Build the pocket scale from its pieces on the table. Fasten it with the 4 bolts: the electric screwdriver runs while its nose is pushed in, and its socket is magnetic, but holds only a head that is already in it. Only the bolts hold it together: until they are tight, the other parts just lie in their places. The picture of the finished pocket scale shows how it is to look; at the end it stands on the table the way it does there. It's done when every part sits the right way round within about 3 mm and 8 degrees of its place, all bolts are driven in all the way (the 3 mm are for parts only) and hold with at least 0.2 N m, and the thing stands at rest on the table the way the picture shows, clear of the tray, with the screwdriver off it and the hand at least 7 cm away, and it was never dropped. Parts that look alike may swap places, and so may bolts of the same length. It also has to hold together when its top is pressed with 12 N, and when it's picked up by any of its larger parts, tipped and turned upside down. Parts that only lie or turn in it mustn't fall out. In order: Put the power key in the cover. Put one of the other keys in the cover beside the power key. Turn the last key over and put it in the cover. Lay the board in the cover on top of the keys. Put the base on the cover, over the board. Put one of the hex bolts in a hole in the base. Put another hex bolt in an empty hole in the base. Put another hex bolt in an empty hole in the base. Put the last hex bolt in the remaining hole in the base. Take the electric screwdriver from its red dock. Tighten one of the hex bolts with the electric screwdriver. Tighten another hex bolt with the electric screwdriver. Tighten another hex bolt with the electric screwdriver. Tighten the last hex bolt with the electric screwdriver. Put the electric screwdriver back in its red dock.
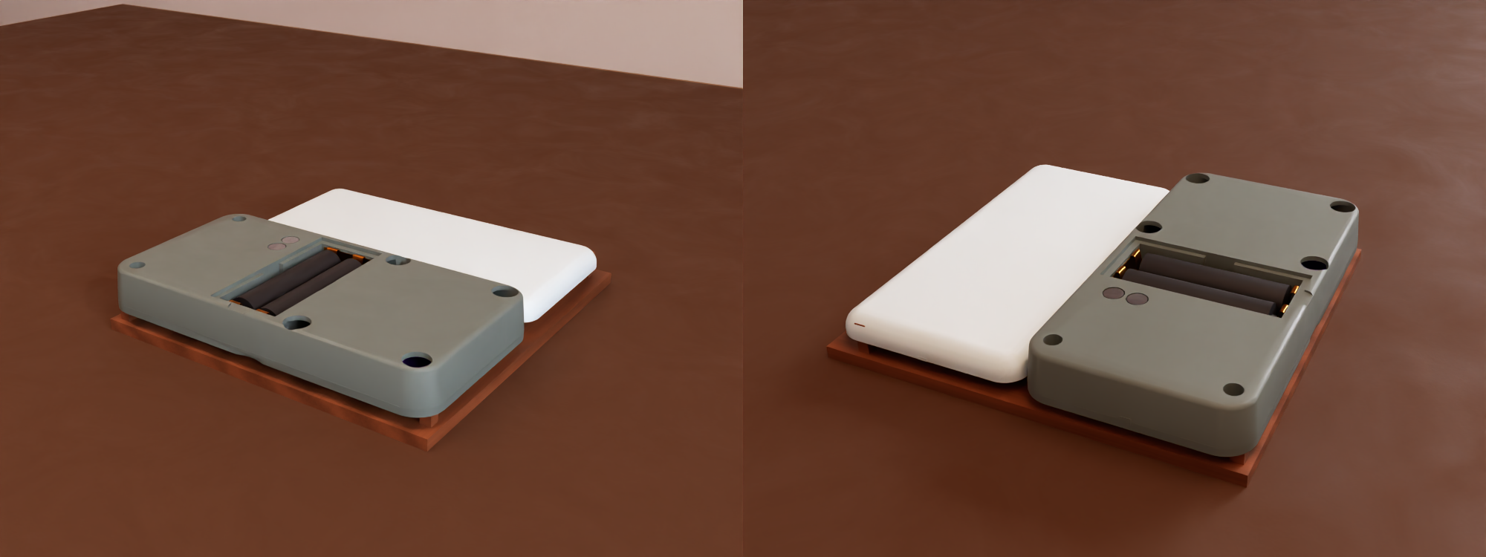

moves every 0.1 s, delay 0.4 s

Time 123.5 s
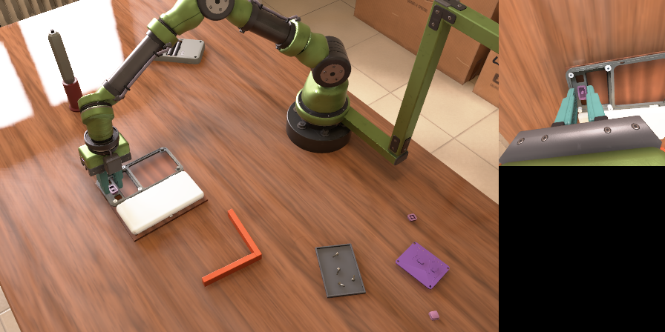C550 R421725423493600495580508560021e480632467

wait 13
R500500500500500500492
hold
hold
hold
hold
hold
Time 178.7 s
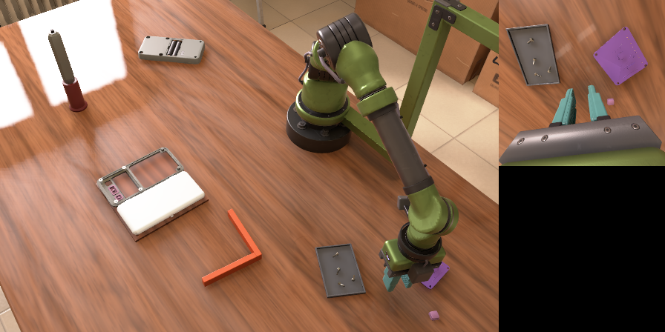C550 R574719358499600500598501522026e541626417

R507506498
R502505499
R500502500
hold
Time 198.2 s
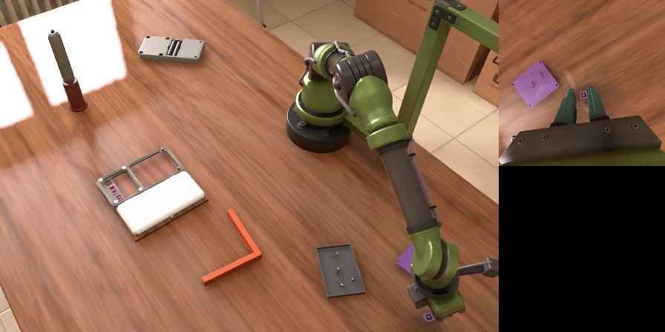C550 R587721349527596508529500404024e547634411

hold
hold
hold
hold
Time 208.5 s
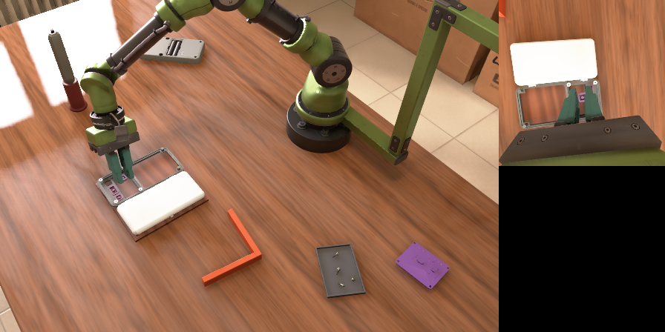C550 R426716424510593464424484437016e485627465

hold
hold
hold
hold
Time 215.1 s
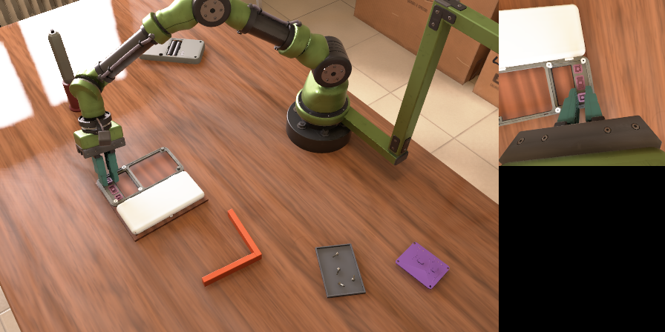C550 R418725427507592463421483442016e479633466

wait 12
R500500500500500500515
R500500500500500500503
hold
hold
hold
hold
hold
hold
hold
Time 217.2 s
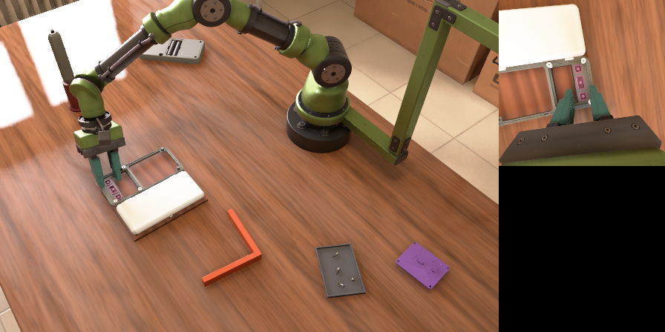C550 R418725427507592463421483442019e479633466

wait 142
R500499500
R499495500
R500489500
R504483499
R509480498501500500500
R518480495
R527483492502499500500
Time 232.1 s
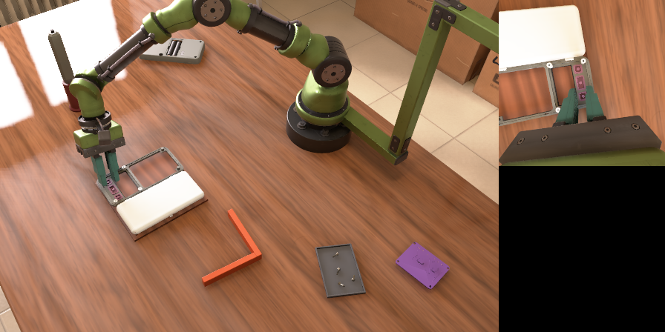C550 R418725427507592463421483442019e480633466

R537490488503499500500
R544497486503499500540
R546499486503500500540
R545499485503500500540
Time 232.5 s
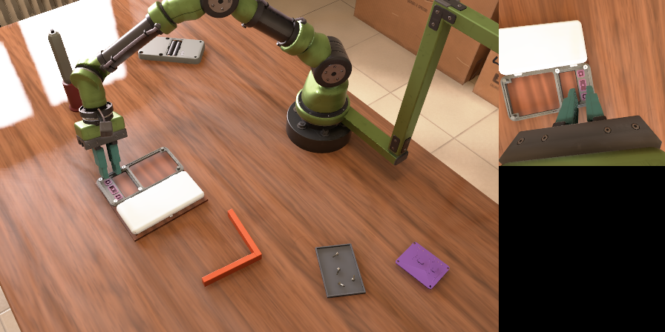C550 R422717427507593464421483441019e484627466

R545499484503499500540
R546500484503499500540
R547501485503499501540
R547502485503499500540
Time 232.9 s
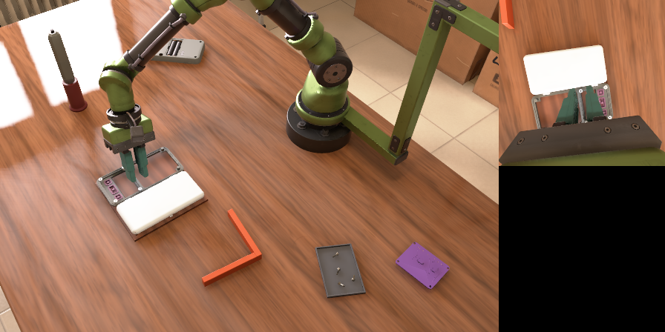C550 R442714420507595468421485440019e499614462

R547501485503499500527
R547501486503499500500
R547501486503499500500
R546501486503499500500
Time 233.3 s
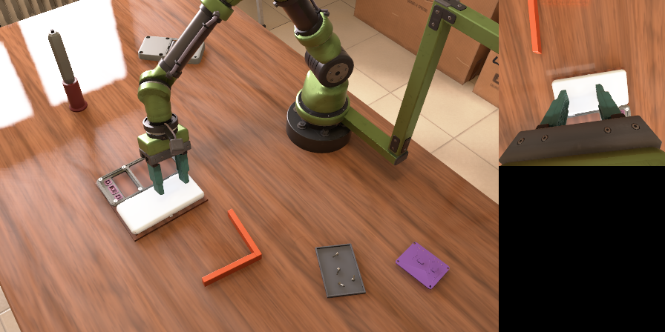C550 R462714414506596472422487439066e510608460

R545501485503499501500
R545501484503499501500
R546500484503499500500
R547500485503500500500
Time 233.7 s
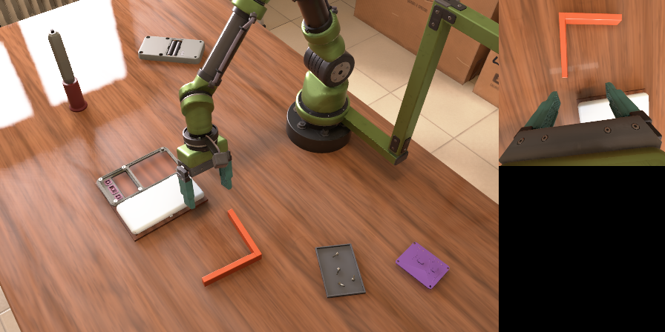C550 R479715409506597476423489437086e518605459

R547500485503500500500
R547499485503499500500
R547499485503499500500
R546499486503499501500
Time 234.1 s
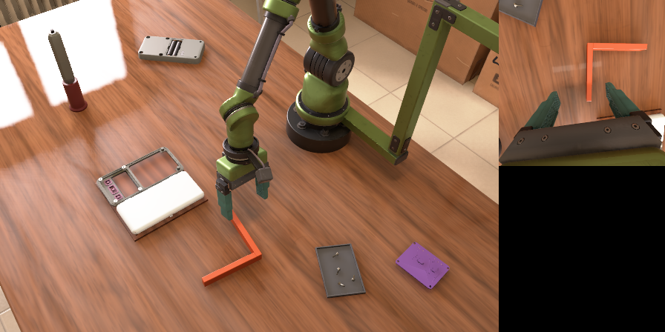C550 R501715402505598481424491436086e529602457

R546500486
R547501486503500500500
R547501485503499500500
R546501485503499501500e507505484
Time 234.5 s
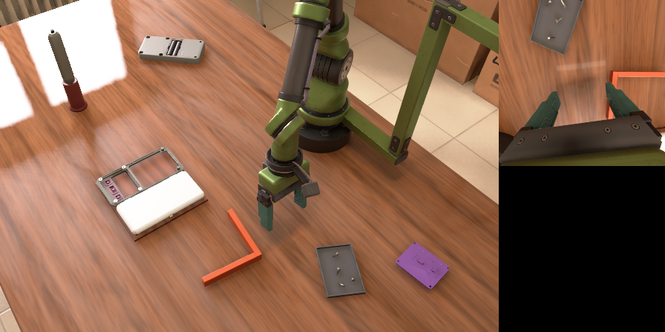C550 R519715396504599485425493435086e534602456

R546501485503499501500
R547501484503499500500
R547501485502499500500
R547501486502499500500
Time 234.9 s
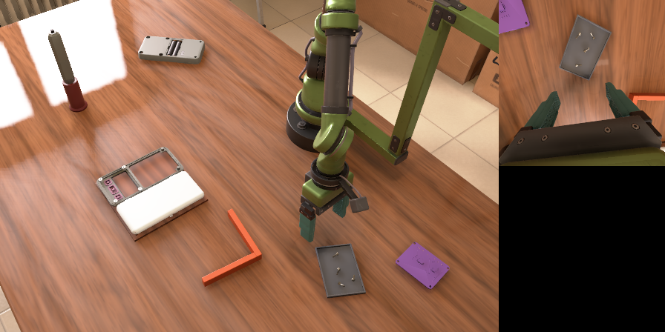C550 R539715390503599489425495434086e538603451

R546500485503499501500e512512478
R545500484503499501500
R541502486502499500500e507515476
R536505489502499500500e503516476
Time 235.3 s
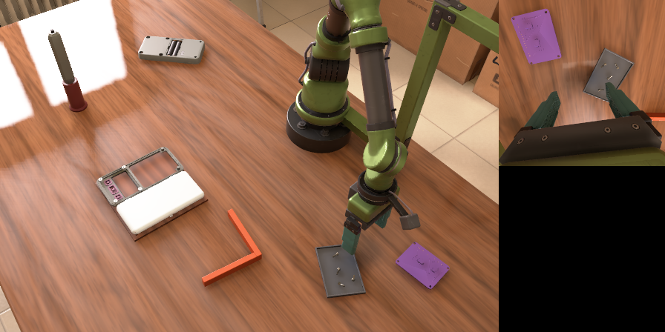C550 R562716383501600494427497432086e545607441

R527507492e501515480
R520507495501500500500
R510506497
R504504498
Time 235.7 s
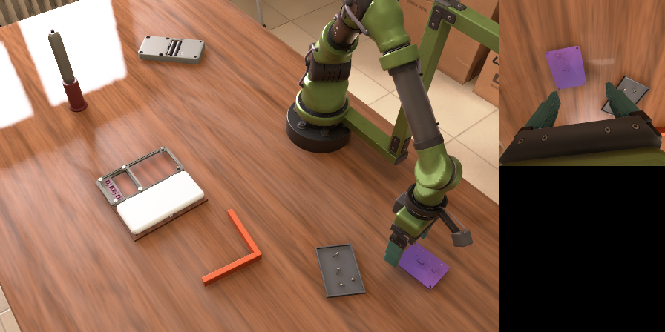C550 R578716378500600498428499431086e548612433

hold
R500501500
hold
hold
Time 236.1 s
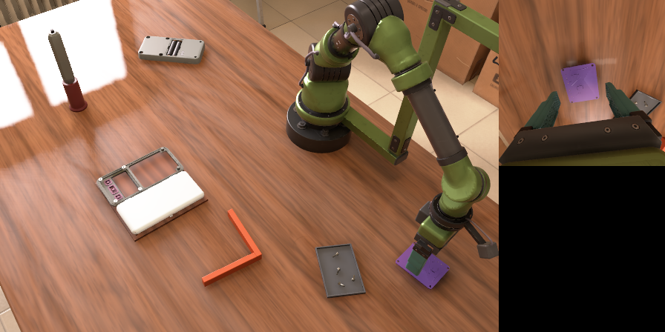C550 R587719375500600500428500431086e550617426

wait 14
R500502500
R499505500
R499509501
R500513501
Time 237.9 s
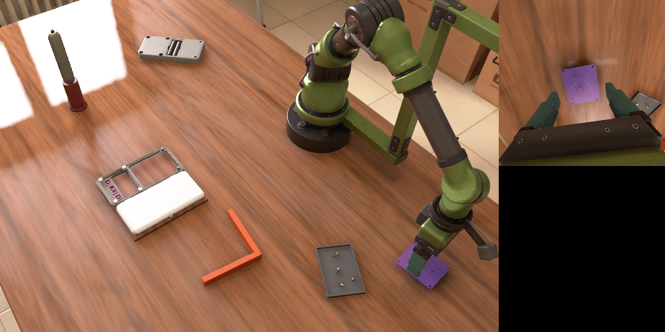C550 R587719375500600500428500431086e550617426

R501515501
R501514501
R500510501
R500506500500500499500
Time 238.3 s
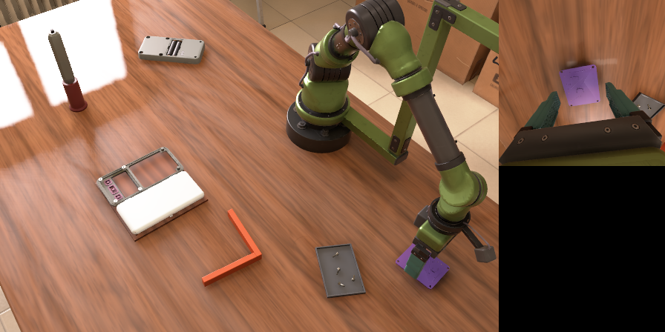C550 R587723375500600500428500431086e550618425

R500504499
hold
hold
hold
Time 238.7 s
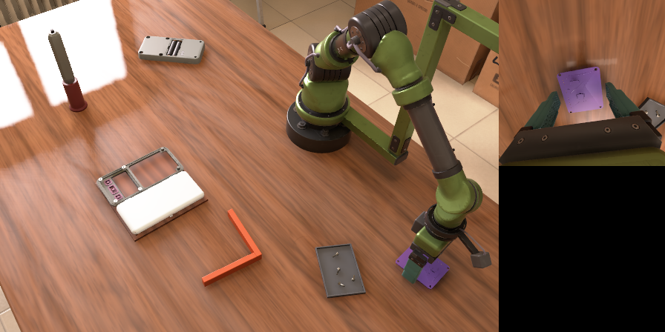C550 R587728376500600500428500431086e551620423

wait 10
R500500500500500500480
hold
hold
hold
hold
hold
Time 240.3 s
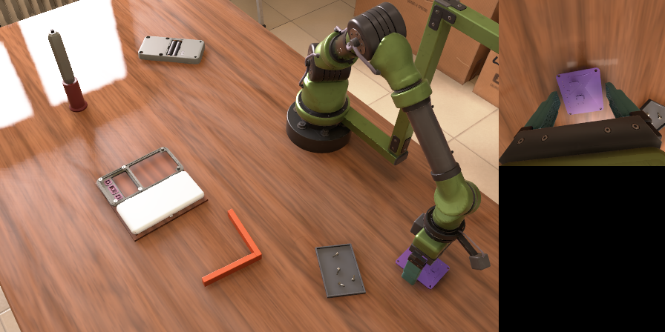C550 R587728375501600500428500431086e551620422

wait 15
R500497500
R500493501
R498487501
R494482503
R487479505
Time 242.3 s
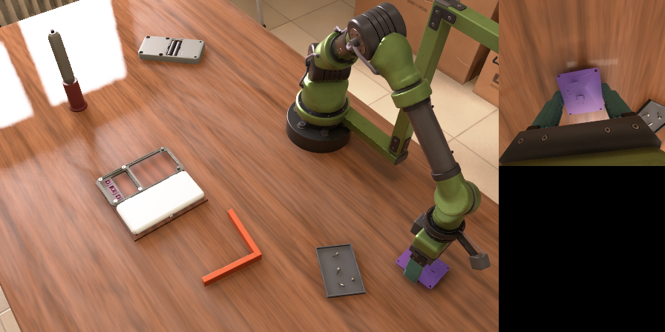C550 R587728375501600500428500431071e551620422

R479480507
R470484510501501500500
R462491512
R458495514500501501500
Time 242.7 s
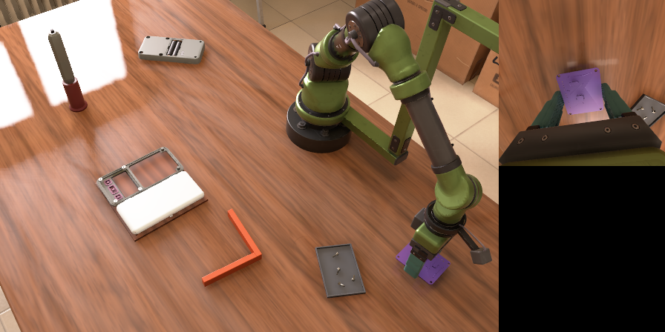C550 R586723376501600500428500431071e549617425

R456496516500501501500
R456496515
R456497513500501500500e484492518
R456498512500501500500
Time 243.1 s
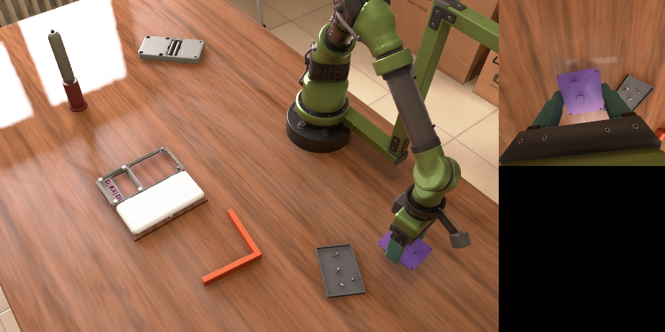C550 R574716380501600500427501432071e543611433

R456498514
R455497515500501500500
R454496516500502501500
R453496515
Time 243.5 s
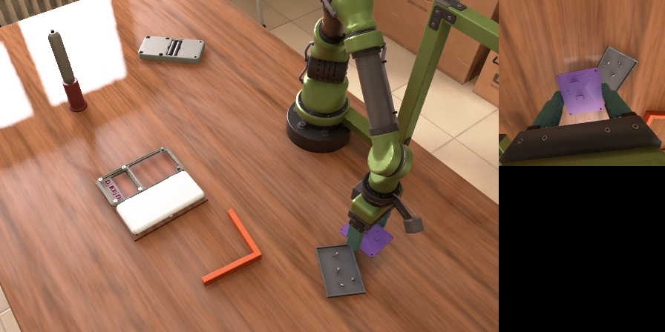C550 R555715386501600500426500433071e537606442

R453496515
R454497515500501500500
R455498515
R455498515501501500500
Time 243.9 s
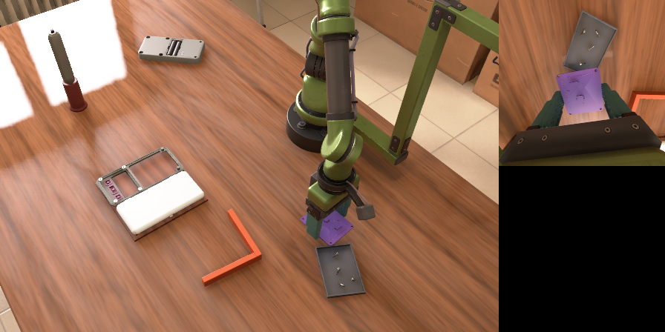C550 R533713393500600500425500434071e532603451

R454497516
R453497516500501501500
R453498516
R454499516500501500500
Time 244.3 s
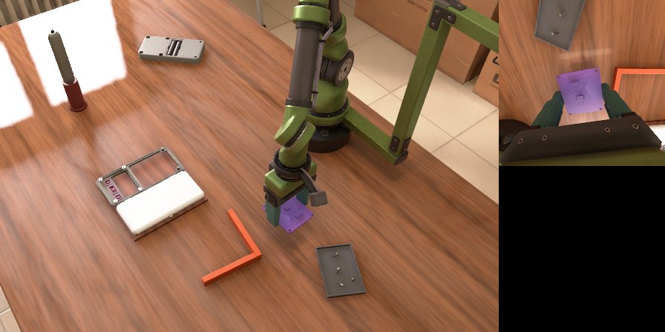C550 R514712399501600499424500435071e528603455

R455499516500502500500
R455499515
R454499515
R455500515500501500500e478508503
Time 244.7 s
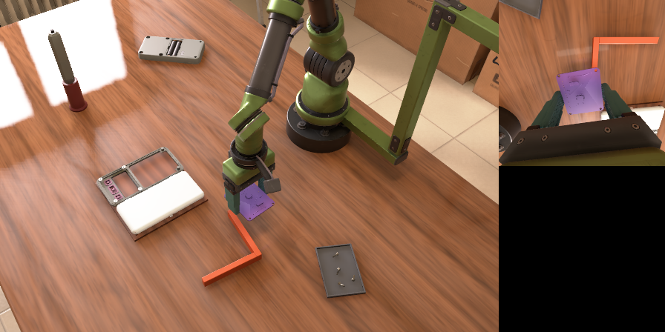C550 R494711406500600500423500436071e523604457

R456500514
R455499514500501501500
R454498515
R453499515
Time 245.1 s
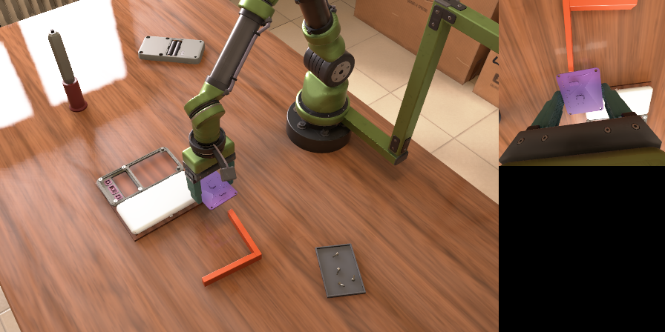C550 R474711413501600500422500437071e515606458

R453499515500501500500
R454500514
R456500515500501501500
R459502515500501501500
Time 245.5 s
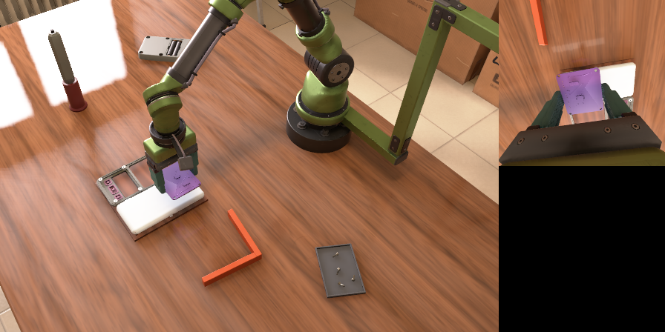C550 R457711418501600499421500438071e508610458

R463503513
R470504510500501500500
R477505507
R486506504
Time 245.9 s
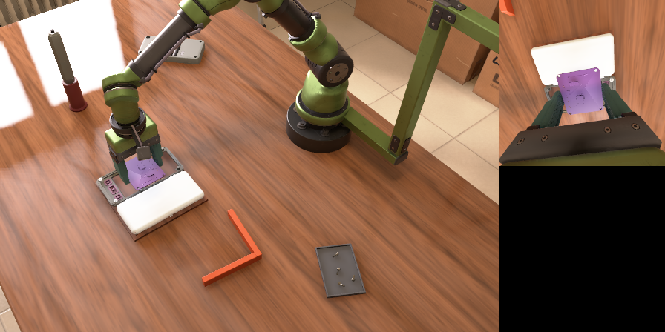C550 R435710425500600500421500439071e495618458

R493506502
R498504500
hold
hold
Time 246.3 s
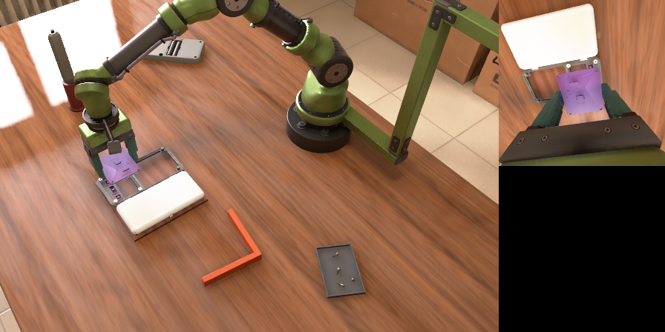C550 R424712428501600500420500440071e489624458

hold
hold
hold
hold
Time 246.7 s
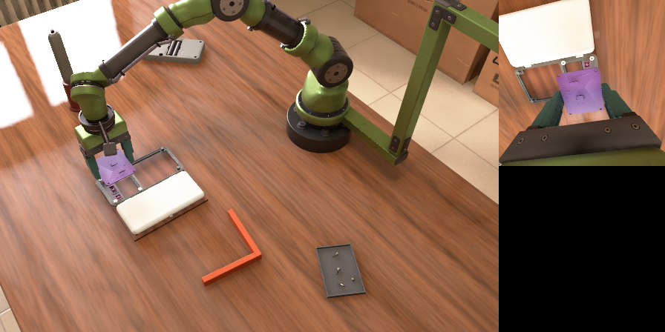C550 R423714429500600500420500440071e487625458

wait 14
R500501500
R500504499
R501509496
R501513493
R501516493
R501515494e495506499
R502512496
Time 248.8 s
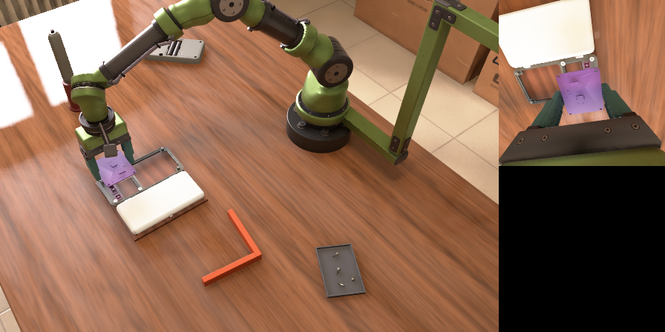C550 R423716428501600500420500440071e487626458

R501508499
R501506500
R502504501
R502503502
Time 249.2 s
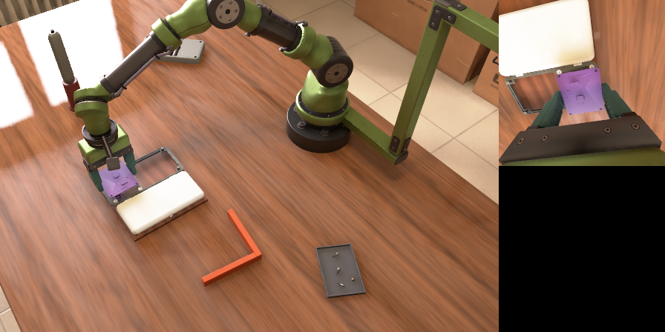C550 R423722426500600500420500440071e485629457

R501502501
R500502501
R500502500
R500502501
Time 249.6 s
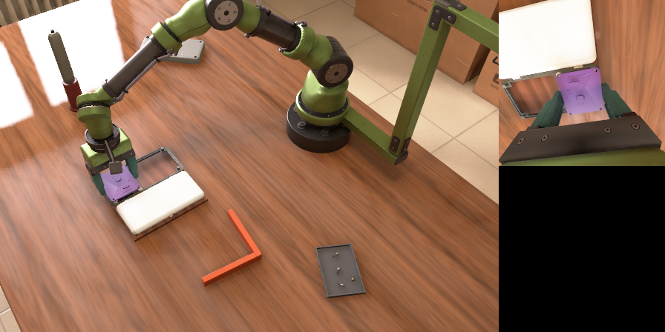C550 R424724426500600500420500440071e485629457

R501502500
R501501501
R502501501
hold
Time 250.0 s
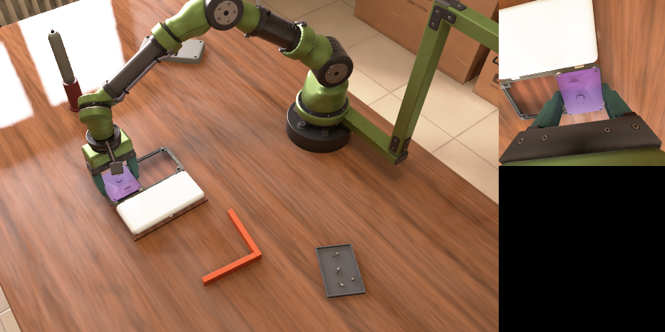C550 R424725426501600500420500440071e485629457

R501500501
hold
hold
hold
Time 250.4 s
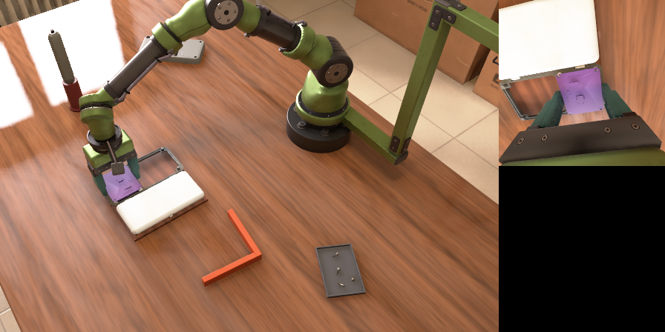C550 R424725426500600499420500440071e485629457

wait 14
R501500500500500500514
R501500500500500500509
hold
hold
hold
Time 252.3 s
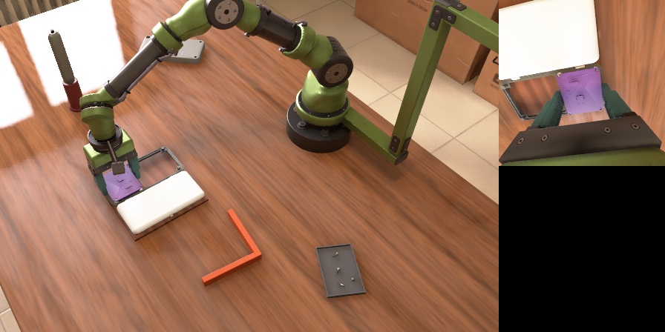C550 R425725426500600499420500440071e485629457

hold
hold
hold
hold
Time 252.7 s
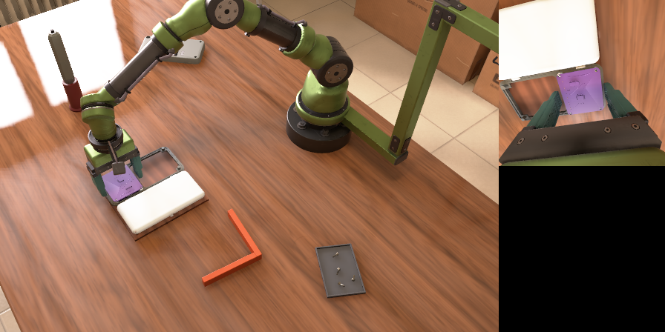C550 R425725426500600499420500440080e485629457

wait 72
R500499500
R500496500
R499491500
R499484503
R500480508501501500500
R501480517501503500500
R501482526502504500510
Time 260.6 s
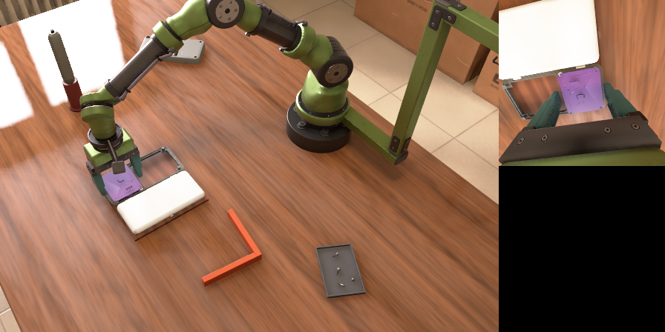C550 R425724426500600499420500440080e485628457

R501489536502506500500
R501496542502507500500
R500499547503508500500
R501499549503508500500
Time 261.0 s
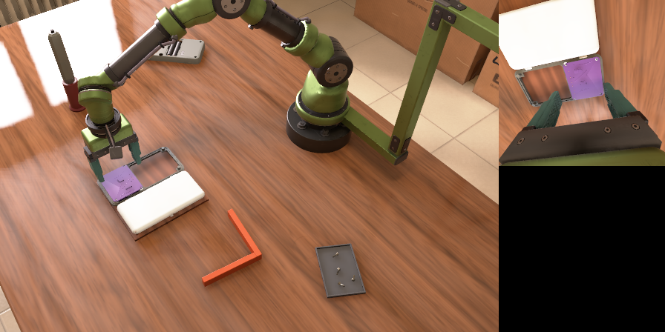C550 R425715433500600501418501443080e489623460

R501499549503508500500
R501499548503508500500
R501500548503508500500e502497518
R501500550503508500500
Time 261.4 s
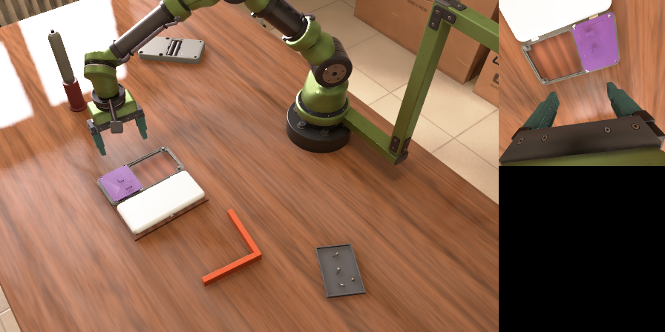C550 R425714453500600505412502453090e491619467

R501500549503508500500
R501500549503508500500
R500501548502508500500
R500501548502508499500
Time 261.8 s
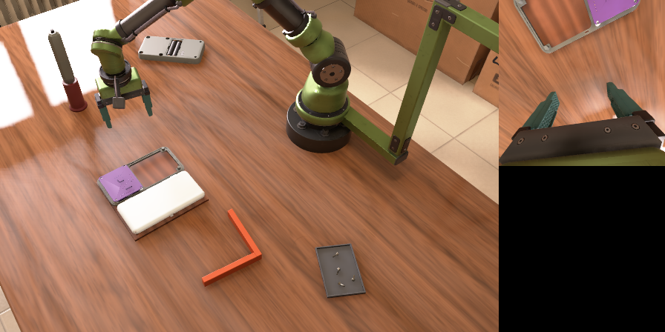C550 R425714474501600508407504464090e492618474

R501500549503508499500
R502500549503507499500
R502500550503507500500
R502500550503508500500
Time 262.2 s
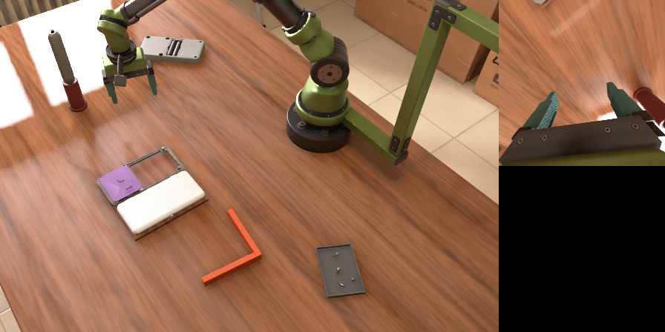C550 R426714494502599512403505475090e492619480

R502500549503508499500
R501500548503508499500
R501500548503508499500
R502500548502508499500
